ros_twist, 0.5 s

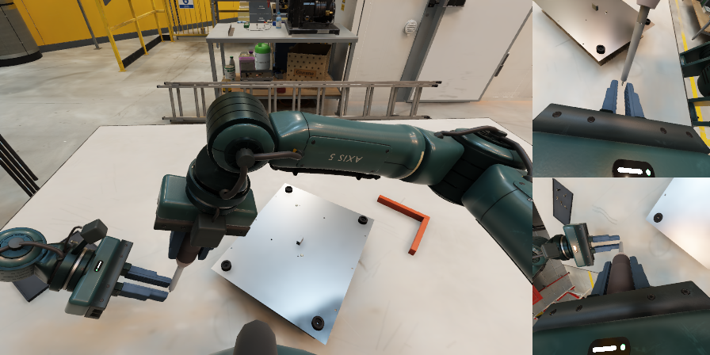R 321 102 206, -1 42 -91, 18 -89 -41, 30. L 323 175 85, 1 -82 -58, -100 -1 0, 14. Base. Camera 114 -3 517, 76 -3 -65, -3 -100 0

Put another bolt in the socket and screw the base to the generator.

right_twist: {linear: {x: 0.040, y: -0.070, z: 0.026}, angular: {x: -0.09, y: 0.00, z: 0.00}}
right_gripper: {position: 0.001}
left_twist: {linear: {x: 0.008, y: 0.159, z: 0.011}, angular: {x: 0.35, y: 0.06, z: 0.40}}
left_gripper: {position: 0.009}
cmd_vel: {linear: {x: 0.000, y: 0.000}, angular: {z: 0.000}}
